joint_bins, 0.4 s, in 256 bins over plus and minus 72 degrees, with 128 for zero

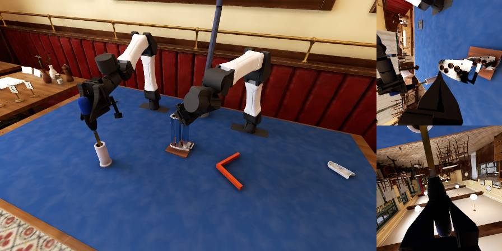R joints 6 1 114 -14 91 0, 561 -251 231, 98 9 -19, -9 100 0, 34. L joints 25 23 74 63 39 25, 354 3 207, -14 -79 -59, 10 58 -81, 0. Camera 900 226 560, -77 -26 -58, -35 94 4

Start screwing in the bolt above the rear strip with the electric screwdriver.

131 123 106 153 120 135 82 128 128 128 128 128 128 0
